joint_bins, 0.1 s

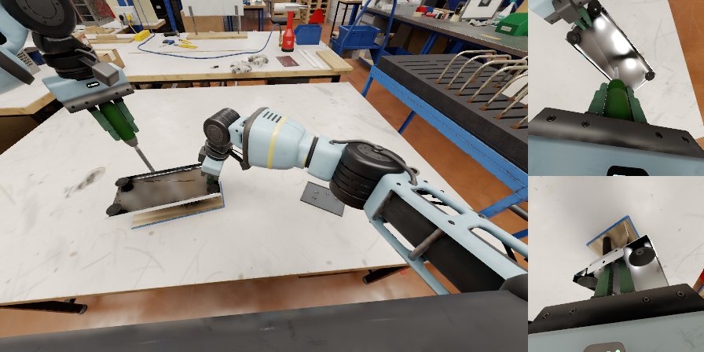R joints 105 -4 -81 60 81 -71 -19, 569 135 104, 6 36 -93, -99 17 0, 12. L joints 129 44 -84 84 97 -105 86, 561 288 298, 0 0 -100, -70 72 0, 31. Torso joints 395. Base. Camera 196 -6 535, 65 -5 -76, -8 -100 0

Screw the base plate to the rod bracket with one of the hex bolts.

128 128 128 128 128 128 128 28 128 128 128 128 128 128 128 2 128 128 128 128
